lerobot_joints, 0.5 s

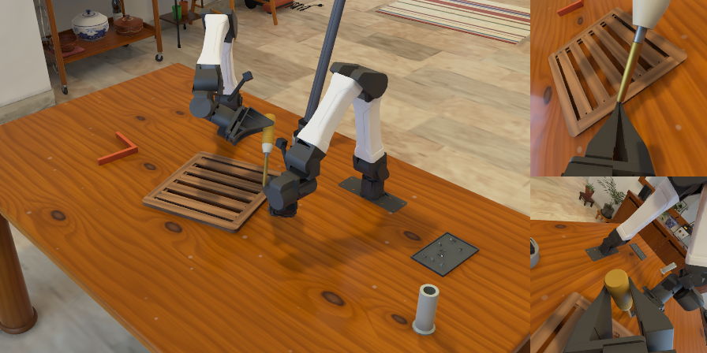R joints 40 11 108 33 25 73, 224 60 195, -42 82 -38, 46 55 69, 31. L joints 1 10 125 43 44 60, 325 148 69, 2 -72 -69, -85 36 -40, 1. Camera 1321 1198 1026, -58 -61 -54, -72 69 -2
{"right_j1.pos": 39.7, "right_j2.pos": 11.4, "right_j3.pos": 107.6, "right_j4.pos": 32.6, "right_j5.pos": 25.5, "right_j6.pos": 72.5, "right_grip.pos": 42, "left_j1.pos": 0.6, "left_j2.pos": 10.1, "left_j3.pos": 124.7, "left_j4.pos": 43.2, "left_j5.pos": 43.9, "left_j6.pos": 59.6, "left_grip.pos": 2}

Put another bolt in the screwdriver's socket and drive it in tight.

{"right_j1.pos": 39.8, "right_j2.pos": 11.1, "right_j3.pos": 107.6, "right_j4.pos": 32.9, "right_j5.pos": 25.7, "right_j6.pos": 72.5, "right_grip.pos": 28, "left_j1.pos": 0.7, "left_j2.pos": 10.3, "left_j3.pos": 124.6, "left_j4.pos": 43.5, "left_j5.pos": 43.1, "left_j6.pos": 59.4, "left_grip.pos": 0}
